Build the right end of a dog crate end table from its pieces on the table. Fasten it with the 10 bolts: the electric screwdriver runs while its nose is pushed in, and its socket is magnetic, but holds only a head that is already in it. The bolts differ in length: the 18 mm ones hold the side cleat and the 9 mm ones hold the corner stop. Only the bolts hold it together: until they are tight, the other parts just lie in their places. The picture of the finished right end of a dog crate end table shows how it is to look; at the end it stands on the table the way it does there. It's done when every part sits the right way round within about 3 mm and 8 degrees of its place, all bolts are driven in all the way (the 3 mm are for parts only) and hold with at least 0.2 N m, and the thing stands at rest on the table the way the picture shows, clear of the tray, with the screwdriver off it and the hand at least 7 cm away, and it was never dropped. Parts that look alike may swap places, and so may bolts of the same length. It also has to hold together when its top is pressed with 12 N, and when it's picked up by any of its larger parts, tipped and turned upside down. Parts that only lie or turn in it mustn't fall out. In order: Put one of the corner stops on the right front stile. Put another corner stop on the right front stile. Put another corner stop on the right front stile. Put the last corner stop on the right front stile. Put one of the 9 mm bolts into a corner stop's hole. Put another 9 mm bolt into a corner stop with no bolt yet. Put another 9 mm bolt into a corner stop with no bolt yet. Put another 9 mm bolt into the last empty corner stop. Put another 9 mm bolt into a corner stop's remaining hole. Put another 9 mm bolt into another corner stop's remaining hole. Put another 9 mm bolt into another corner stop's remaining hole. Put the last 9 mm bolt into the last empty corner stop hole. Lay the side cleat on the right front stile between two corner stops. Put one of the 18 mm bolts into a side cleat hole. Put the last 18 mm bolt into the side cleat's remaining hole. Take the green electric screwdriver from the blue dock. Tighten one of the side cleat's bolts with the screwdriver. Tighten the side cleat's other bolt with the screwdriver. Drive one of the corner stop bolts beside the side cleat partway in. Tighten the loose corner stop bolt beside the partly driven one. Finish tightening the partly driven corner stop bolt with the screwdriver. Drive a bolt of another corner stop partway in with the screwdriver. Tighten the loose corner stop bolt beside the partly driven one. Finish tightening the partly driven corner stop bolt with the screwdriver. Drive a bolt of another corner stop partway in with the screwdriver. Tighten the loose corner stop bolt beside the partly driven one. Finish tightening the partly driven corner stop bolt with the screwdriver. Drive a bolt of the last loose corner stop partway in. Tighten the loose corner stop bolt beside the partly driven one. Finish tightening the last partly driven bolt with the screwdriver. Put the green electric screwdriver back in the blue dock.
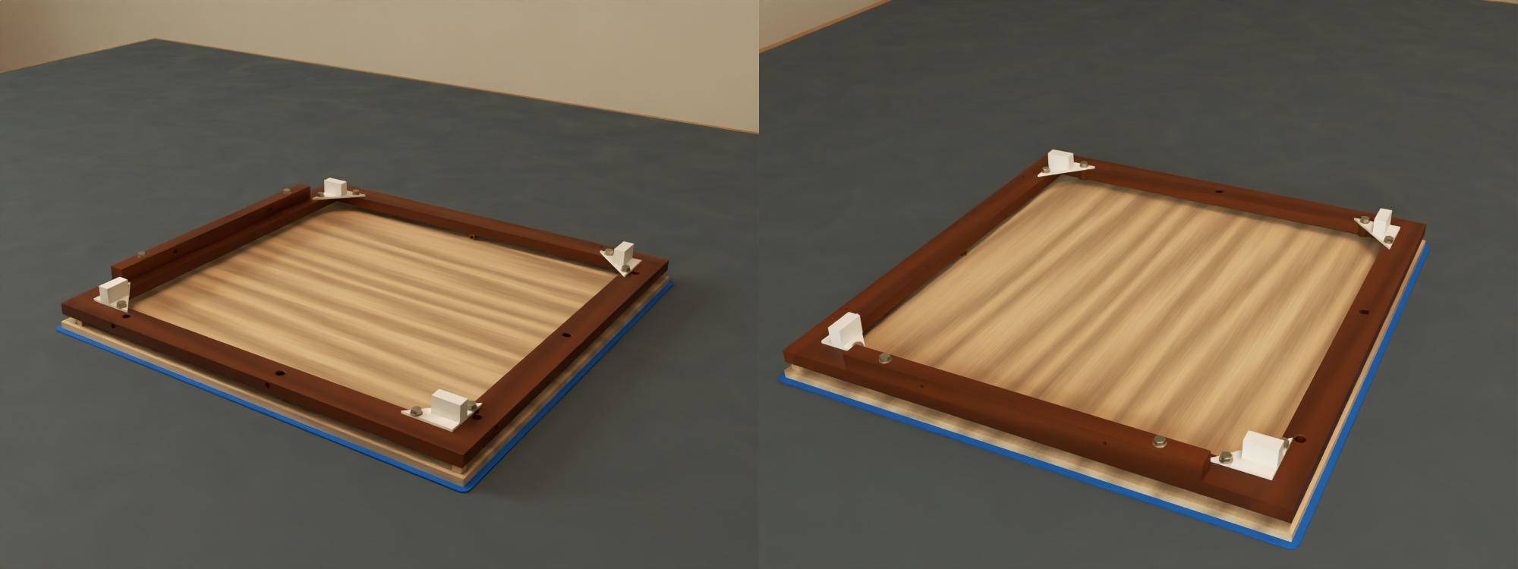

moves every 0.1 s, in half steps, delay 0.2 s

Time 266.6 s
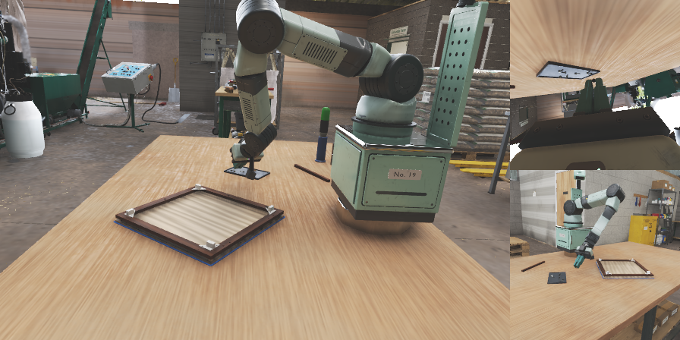C517 R493581537467561572409501458006e506476455

R478496392486468491500
R481496395486470491500
R482496396486472488500
R485496396484474485500
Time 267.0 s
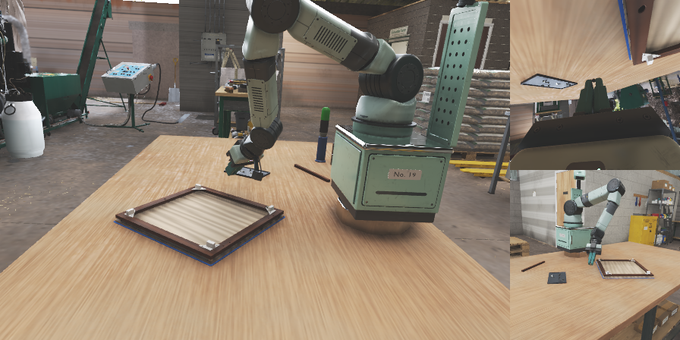C517 R489580514455570556422501437006e512466448

R488496399484476482500
R488496396484476482500
R485496391485476481500
R487496392487478480500
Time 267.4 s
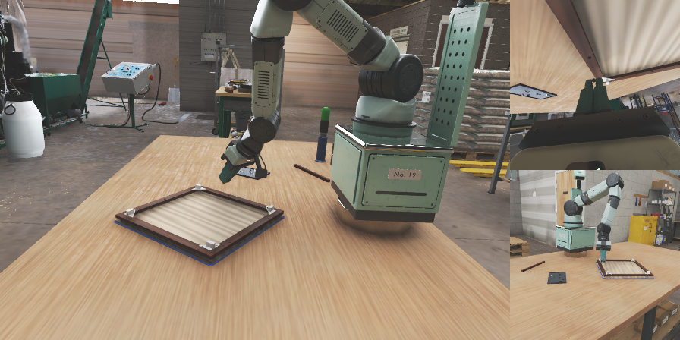C517 R486580491455580539436501423006e519456444

R487496389485480478500
R488496391484482477500
R490494389484482474500
R492496395484486471500
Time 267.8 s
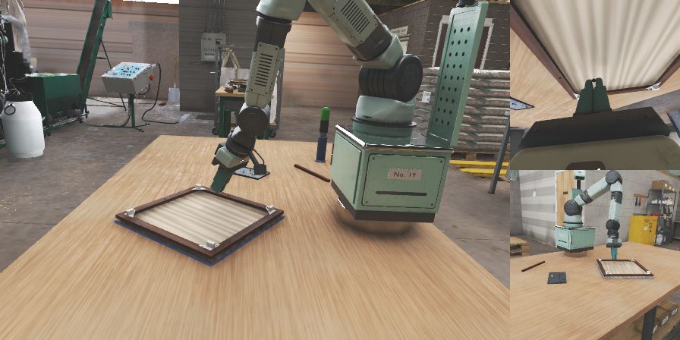C517 R483579467463590523450501414006e527449440

R492496395485488470500
R495494398485490470500
R497494397486490467500
R496494399486492467500
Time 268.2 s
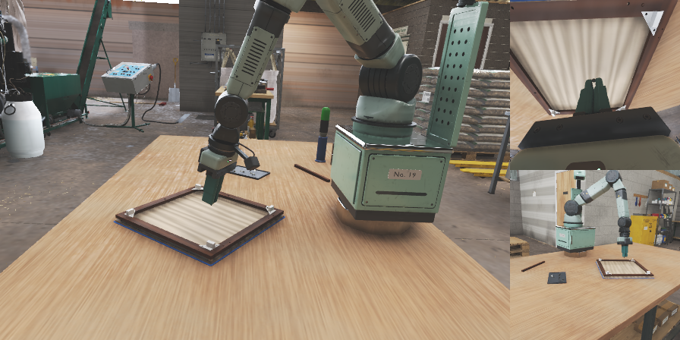C517 R482578443482598509459501409006e530447437

R495496404487494468500
R493506419488494473500
R496518443491496481500
R498530469495498488500
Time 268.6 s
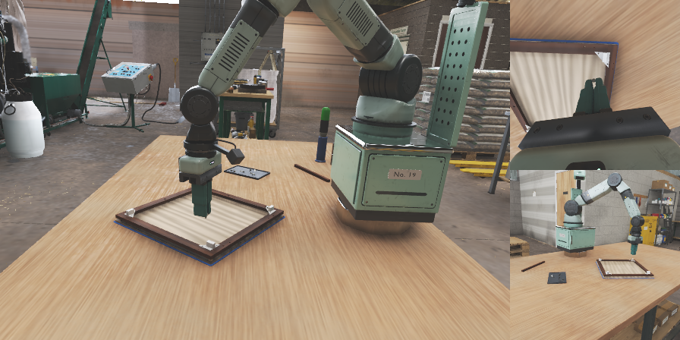C517 R481577422506600499465501406006e528453434

R498538489
R499528499499500499500
R500510500
hold
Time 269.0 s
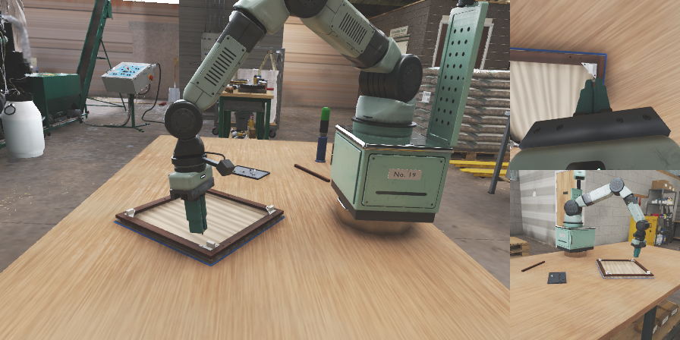C517 R480583416513599496467501406006e523461433

R500500500
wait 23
R500502500
R500516500
R500528500
R500526500
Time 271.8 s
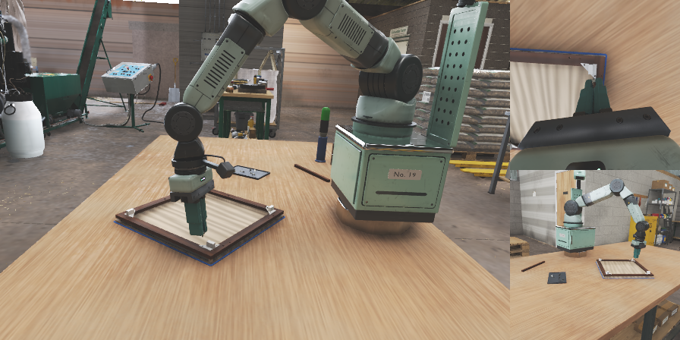C517 R480584416513599496466500406006e522462433

R500516500
R500508500
R500506500
hold
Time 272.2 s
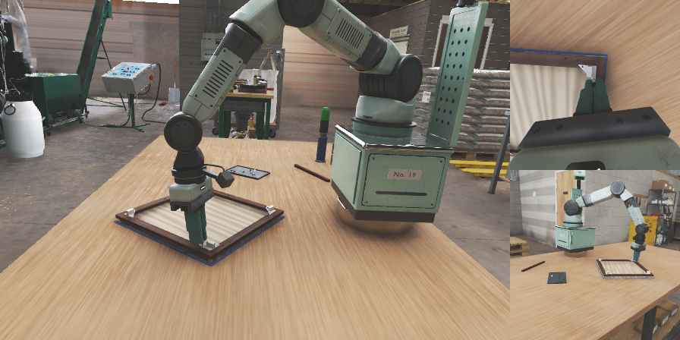C517 R480589416513599496466500406006e521466433

R503500500
hold
R501500499
hold
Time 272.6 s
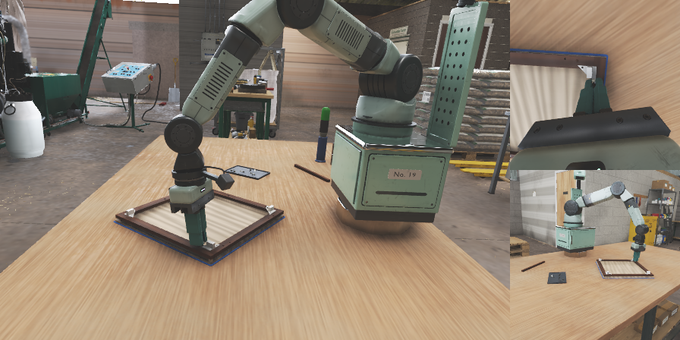C517 R480589416513599496466500406006e520466433

hold
hold
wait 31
R500500500499500496500
R499500501496500493500
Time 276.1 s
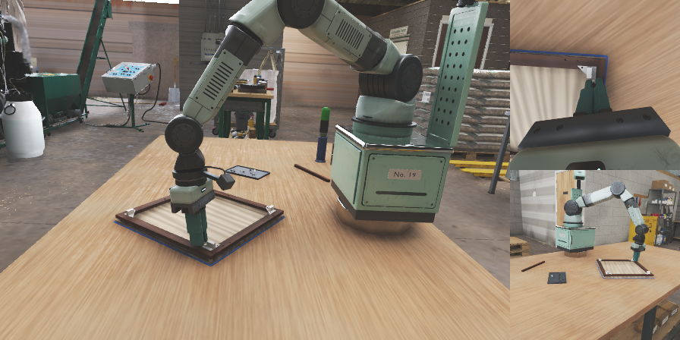C517 R481589416513599496466500406006e520466433

R497500500496500490500
R497500500496500490500
R499502501496500490500
R499504501496500490500
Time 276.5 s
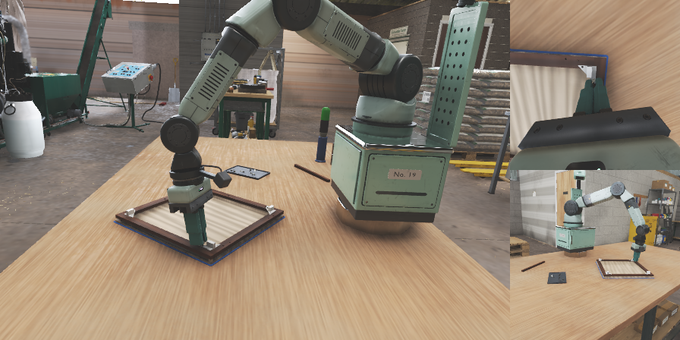C517 R480589416517598494466500406006e519468434

R500504500496500490500
R500502500496500490500
hold
hold
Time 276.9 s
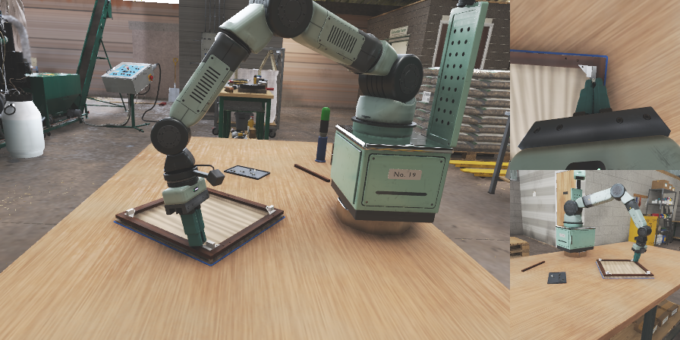C517 R480590416525596491466500406006e516471437

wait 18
R500500500500500500514
R500500500500500500505
hold
hold
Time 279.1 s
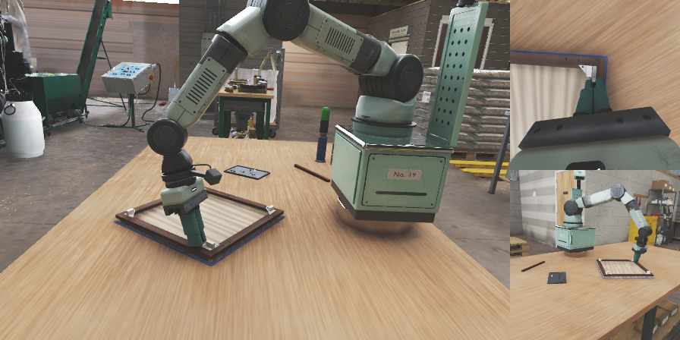C517 R480590416528596490467500406006e515472438

hold
hold
R500496500
R500490500
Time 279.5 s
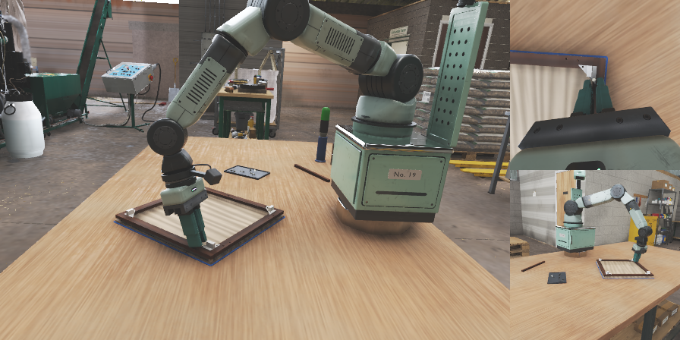C517 R480590416528596490467500406011e515472438

R497482500500500500505
R496474501
R496474504
R497486503500500500497
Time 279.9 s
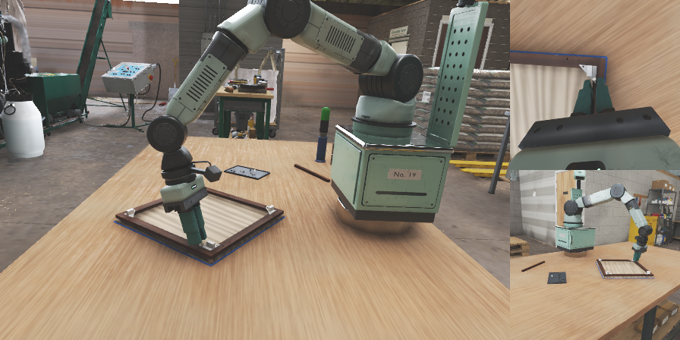C517 R480588416528596490467500406011e515471438

hold
hold
hold
hold
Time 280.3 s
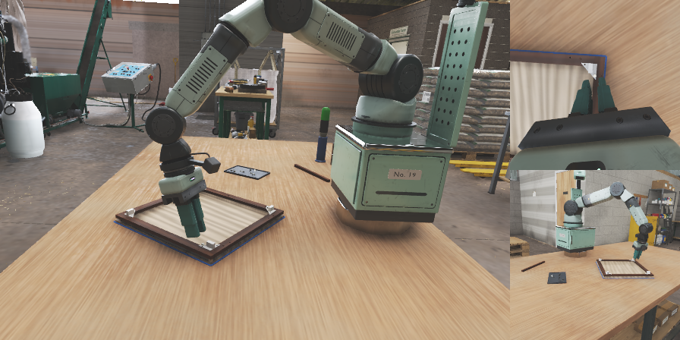C517 R479585416528596490467500406013e516468439

hold
hold
hold
hold
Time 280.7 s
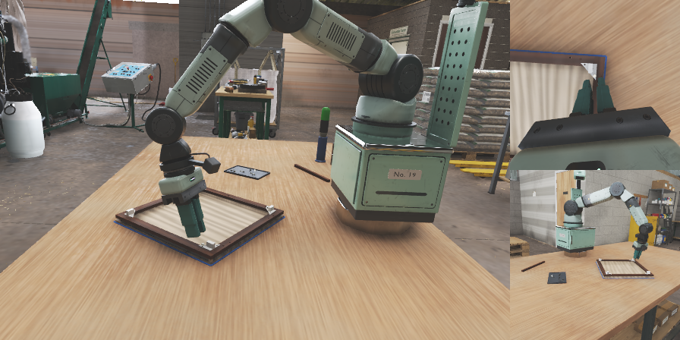C517 R479585416528596490467500406013e516468439

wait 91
R501494504499498499497
R501484516496496498500
R499478534490494498507
R498478559485488498500
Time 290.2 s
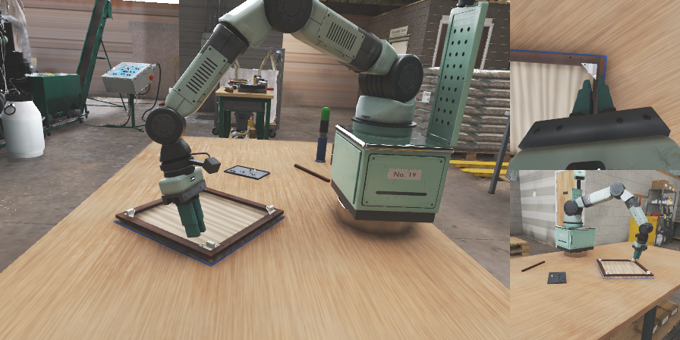C517 R479584416528595490467500406013e516468439

R497482582480482496500
R494484593476480495500
R495486597473478495500
R498488598473478498500
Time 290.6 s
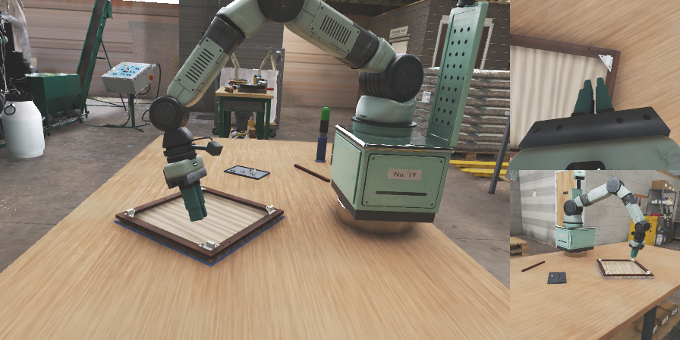C517 R479580428531594483475490404010e513463451

R500492593472480502500
R504496586470482506500
R506500582469482510500
R504498581468484513500
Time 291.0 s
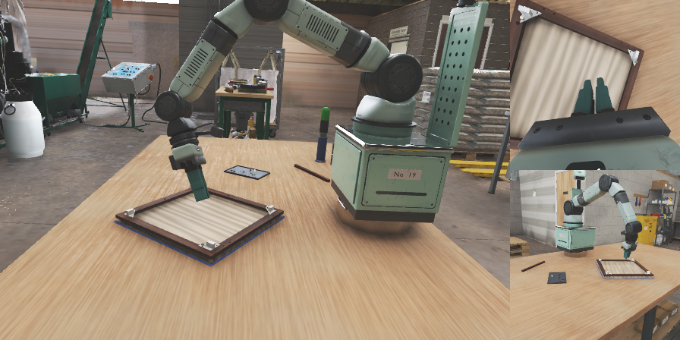C517 R478577447535589471489473404010e508462473

R501498581470486515500
R500498576471486519500
R499500572475488523500
R499500572475490526500
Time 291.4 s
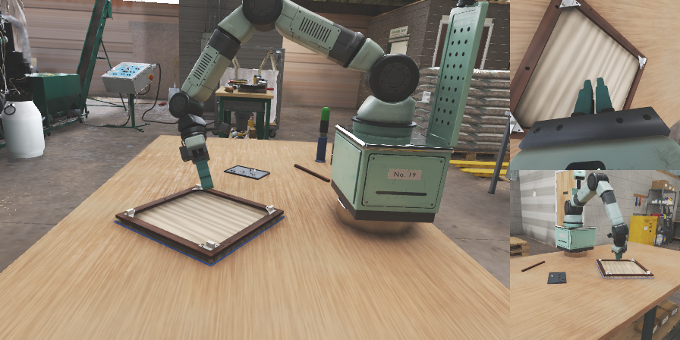C517 R479577467532582453506449414010e509463496

R498500568476490527500
R498500571478492529500
R499500575480494532500
R499498575483494532500
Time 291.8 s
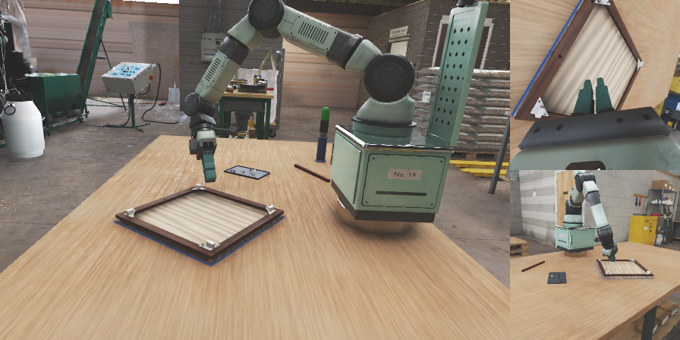C517 R479577482522577440523437426010e514465515

R500496576488494534500
R500496576489496535500
R502498578490498536500
R504500578493500537500
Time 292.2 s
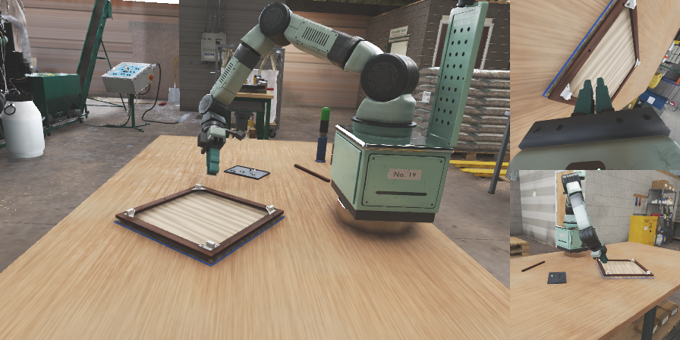C517 R478576499506573431543436436010e523468532

R507500581497500538500
R510498581499500537500
R514498583502500537500
R518502584504502537500
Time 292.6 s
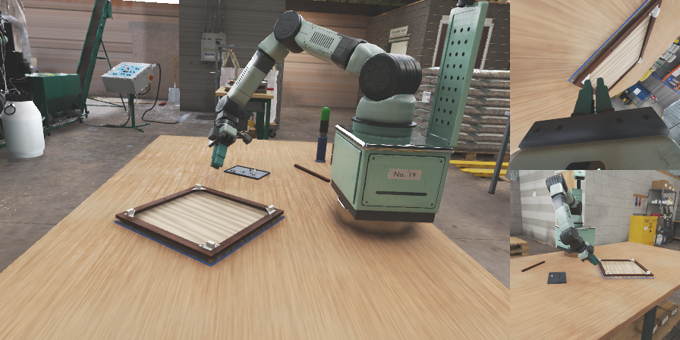C517 R479576516487568428560447440010e536472547

R521504587506504536500
R524502587510504534500
R524502587511504536500
R522502586510504534500
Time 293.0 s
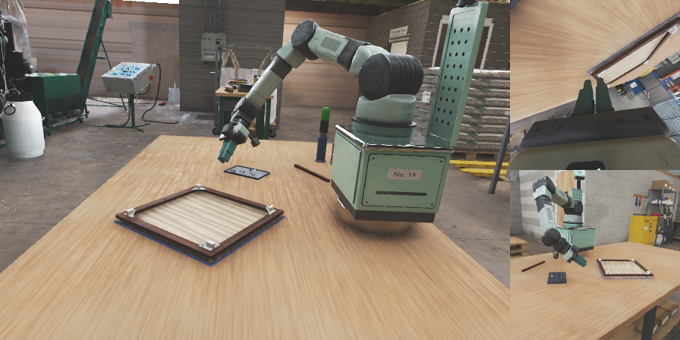C517 R483576535468564430571467438010e552477559

R523506580507504531500
R523514572506504530500
R517526550505504523500
R509538527502502511500
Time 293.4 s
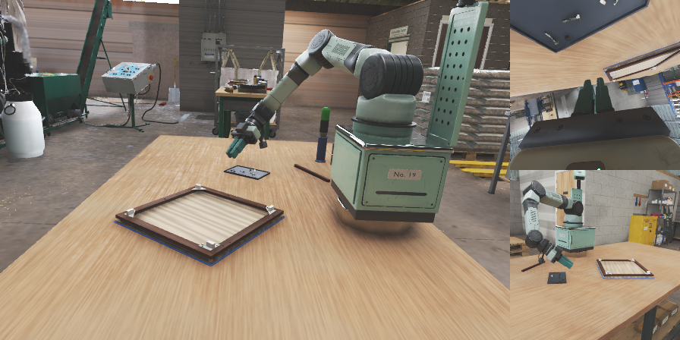C517 R488577553451558436575491434010e567483567

R502538511
hold
R500506500
R500500500
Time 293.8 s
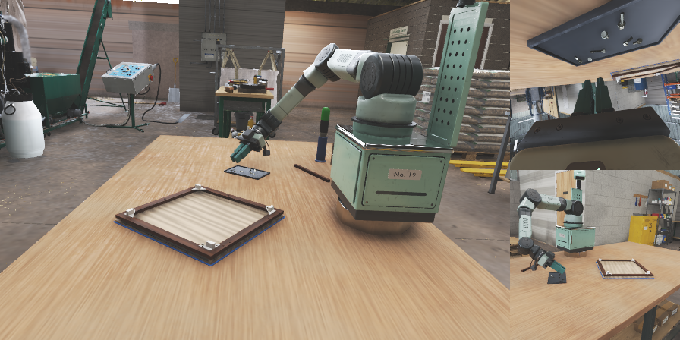C517 R490584561444554437574500433010e573493569

hold
hold
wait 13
R500506500
R500524500
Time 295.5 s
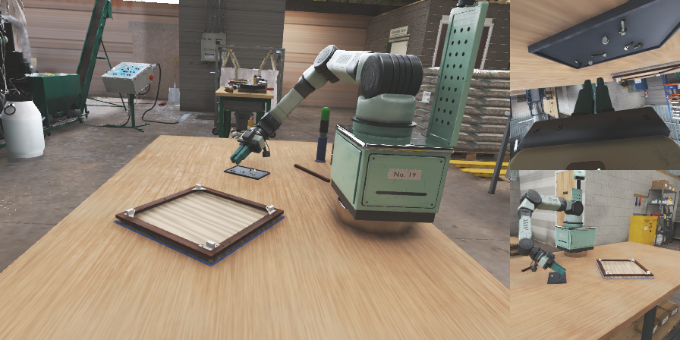C517 R490584561444554438574500433010e572494569

R501536499
R501534499
R500524500501500501500
R501512499
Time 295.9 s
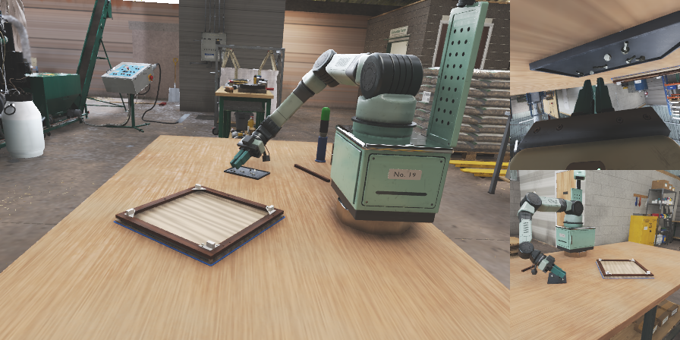C517 R490590560444554437574500433010e572497569

hold
hold
R500500500500500500490
hold
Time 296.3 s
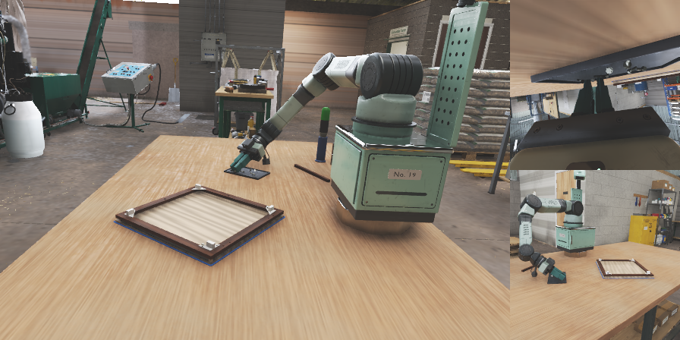C517 R490592560443554438574501433010e572500570

hold
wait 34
R500498500
R500484500
R500466500e499466499
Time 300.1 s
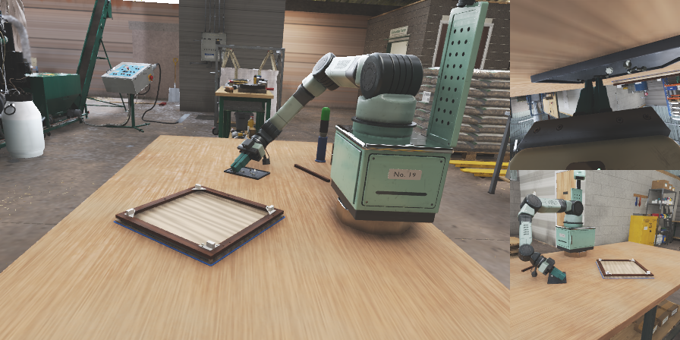C517 R490592560443554438574501433006e572500570

R496458493503500497500
R489462480507498493500
R480474461515498486500
R474488445520498481500
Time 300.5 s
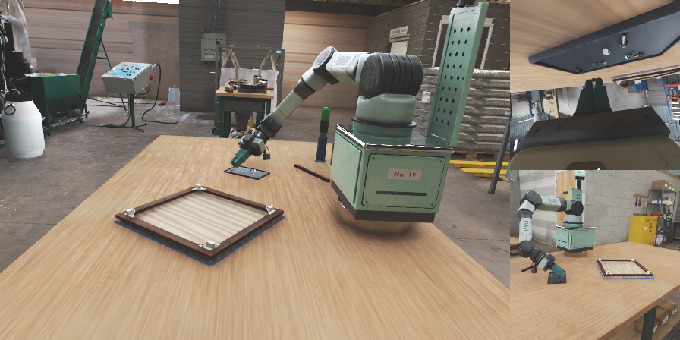C517 R490586560444555438574501433006e572494569

R468494434525498477500
R466496431526498475500
R468496431529496476500
R466494425529496476500
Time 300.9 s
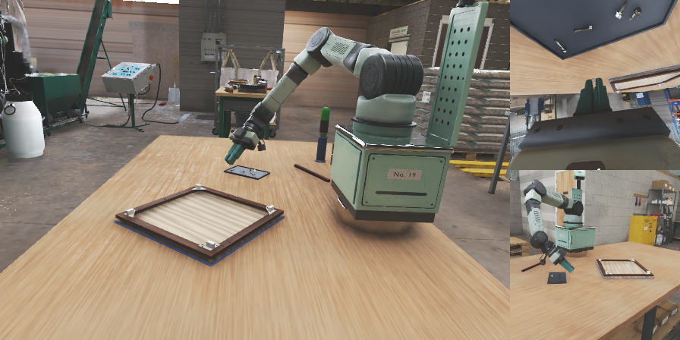C517 R484582549453570446575500434006e562478564

R467492424529498476500
R469492425529498476500
R469492425531498474500
R469490428529498476500
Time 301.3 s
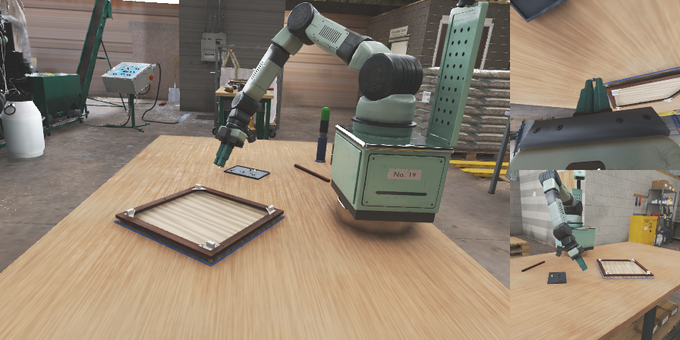C517 R478581533468587462577500436006e542463547

R467488430529496476500
R466490428529496476500
R464488427529498476500
R467486430531498477500
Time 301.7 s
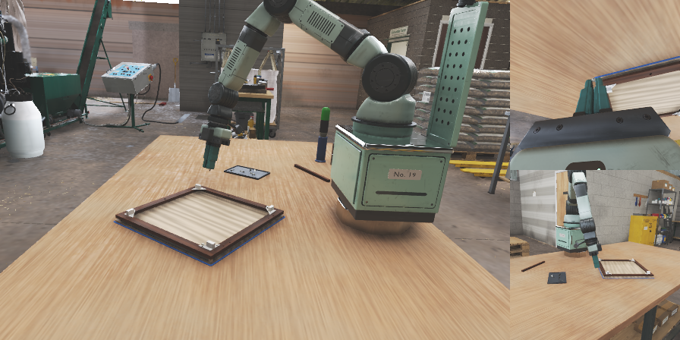C517 R471579517486597482578500437006e522453516

R471496437528498480500
R480512453520498484500
R486528467512498489500
R492540486
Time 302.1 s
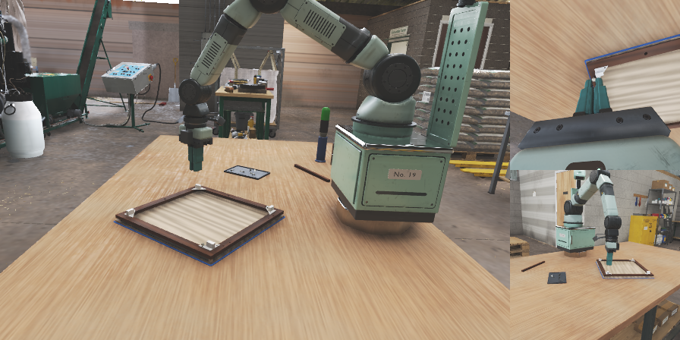C517 R464577503502600504579500439006e512455484

R497532497
R499514499500500500500
hold
hold
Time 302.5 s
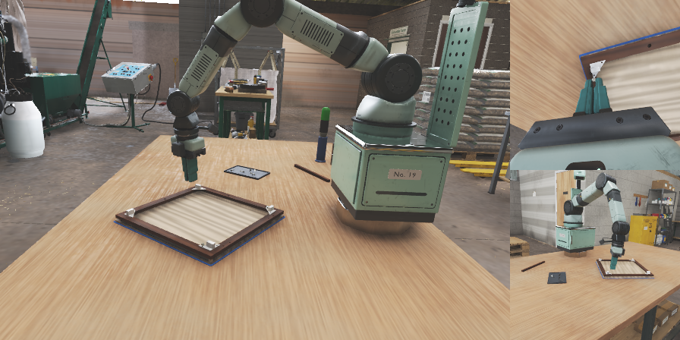C517 R462584498507599509579500439006e508463477

hold
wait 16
R501514499e495512491
R501530499
R500528497
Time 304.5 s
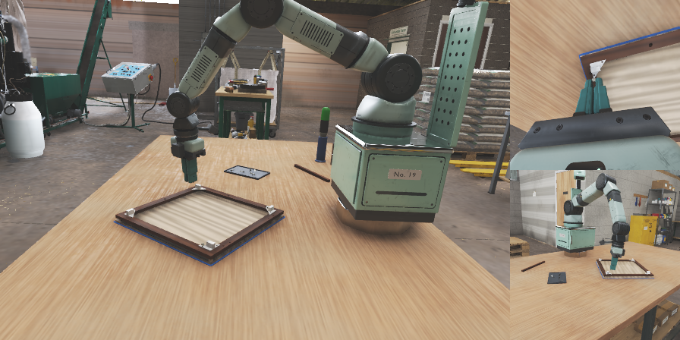C517 R462584498507599509579500439006e508463477

R500514500
R501508501
hold
R501504501
